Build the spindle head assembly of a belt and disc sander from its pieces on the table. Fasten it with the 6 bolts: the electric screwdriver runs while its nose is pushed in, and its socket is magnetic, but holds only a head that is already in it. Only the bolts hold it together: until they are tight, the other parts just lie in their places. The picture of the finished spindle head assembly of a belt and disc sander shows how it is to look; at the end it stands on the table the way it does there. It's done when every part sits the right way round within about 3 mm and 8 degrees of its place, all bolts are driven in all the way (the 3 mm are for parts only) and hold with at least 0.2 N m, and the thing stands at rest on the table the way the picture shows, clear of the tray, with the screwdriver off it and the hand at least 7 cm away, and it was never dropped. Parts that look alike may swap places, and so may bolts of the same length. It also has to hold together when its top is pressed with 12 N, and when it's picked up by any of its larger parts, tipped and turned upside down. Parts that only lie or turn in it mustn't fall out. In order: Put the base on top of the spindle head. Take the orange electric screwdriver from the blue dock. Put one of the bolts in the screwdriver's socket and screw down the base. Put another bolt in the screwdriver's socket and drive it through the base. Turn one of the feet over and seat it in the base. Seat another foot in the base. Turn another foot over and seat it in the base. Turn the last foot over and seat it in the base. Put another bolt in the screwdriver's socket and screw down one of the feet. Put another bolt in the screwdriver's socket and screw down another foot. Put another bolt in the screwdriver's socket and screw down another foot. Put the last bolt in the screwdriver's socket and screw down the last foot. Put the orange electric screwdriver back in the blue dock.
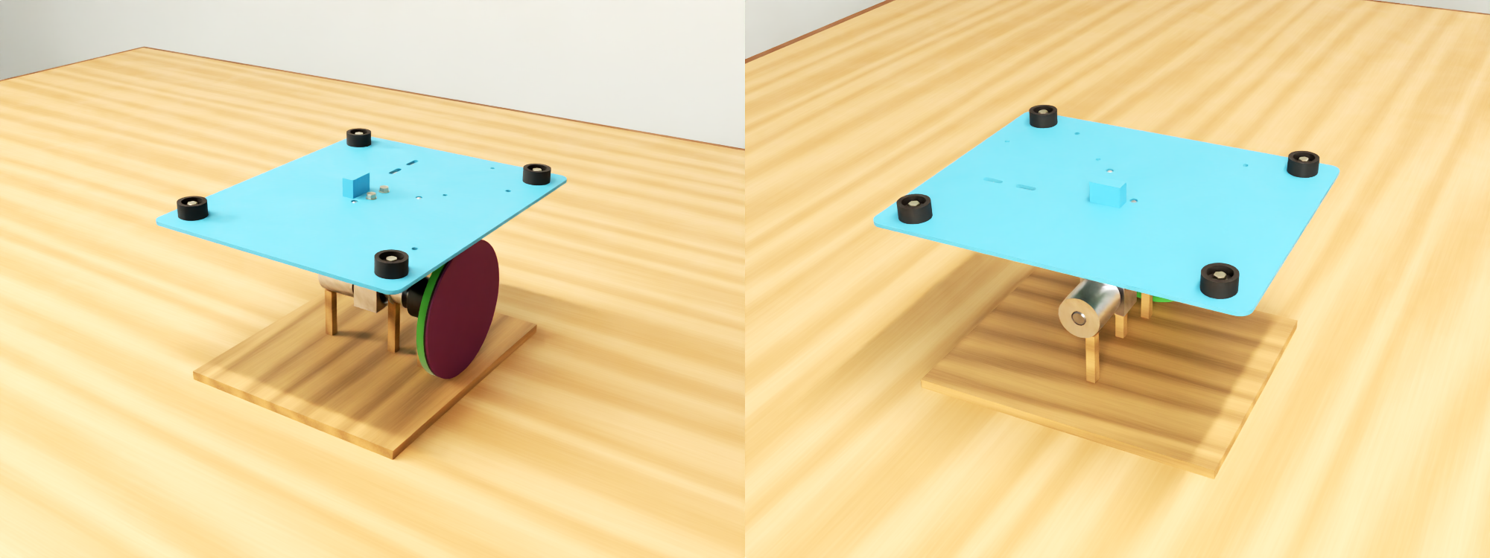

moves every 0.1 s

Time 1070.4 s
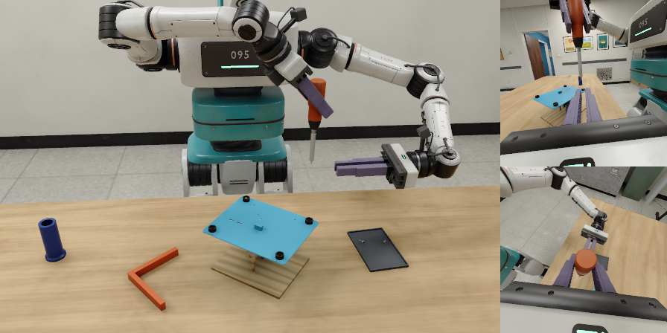C530 R547596492560578520532500405037e434554505 L559636493400506492491487599011e629606570

R483509461500510501500 L511516495534504484500
R486510455500511501500 L508517495536501482496
R485510452500511501500 L506518496536498480500
R484510452500512500500 L505518496535496479500e496488481
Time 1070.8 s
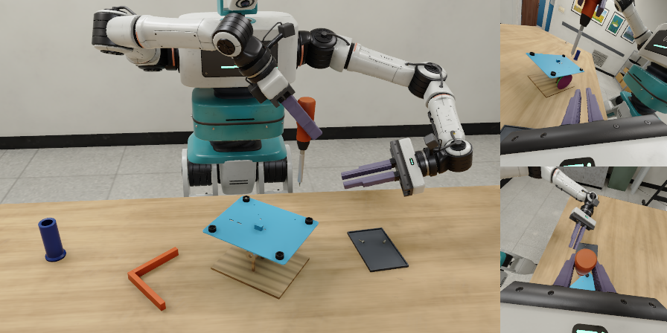C530 R540601473561579511517501401037e432558504 L563645491406533505483441579014e628604562

R483511453499512500500 L506518496534494478505
R484511453499512500500 L507518496532491477500
R486509453500512500500 L507518495531489476500
R487510455500512500500 L507518494530487475500
